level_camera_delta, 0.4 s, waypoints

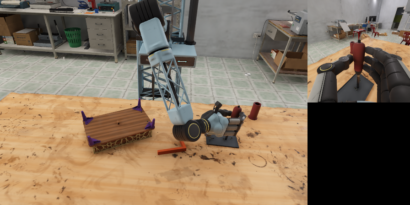R 366 561 726, 84 15 52, 52 3 -85, 29, tips 0 -27 175, 30 25 177, 0 26 177, -30 24 178. Camera 702, 1 56 83, 100 -2 0

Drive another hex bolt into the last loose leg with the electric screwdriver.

R502500500500500500484t500519493i500489497m500489496r500490497
